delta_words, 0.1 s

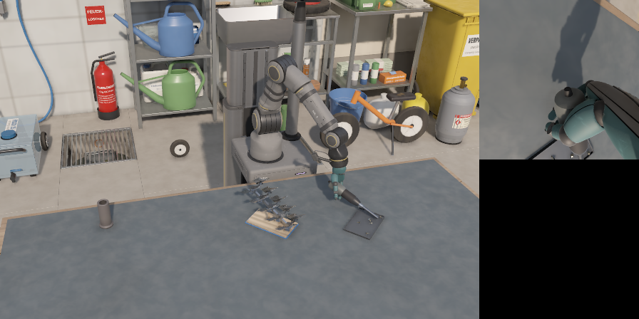R 360 1032 1458, -7 71 -71, 37 68 64, 2, tips 13 29 103, 18 45 104, 3 42 103. Base. Camera 1843, 1 52 86, 100 -1 0

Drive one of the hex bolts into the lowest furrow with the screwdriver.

R right 5 down 1 away 9 cw 1 close 2t501503499i500497499m501497498 B500500500
